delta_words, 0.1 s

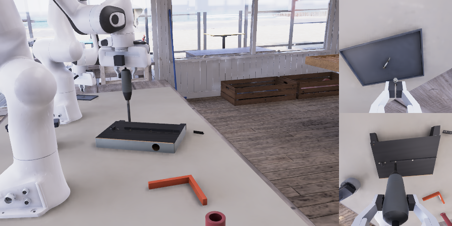R -172 223 1166, 1 100 3, 94 0 -34, 38. L -548 441 1879, 0 100 -3, -86 1 51, 2. Camera 486, -1 31 95, 100 4 0

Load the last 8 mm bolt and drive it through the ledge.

R up 1 close 38 L right 47 up 5 near 2 tipnear 4 ccw 2 tipleft 1 open 2
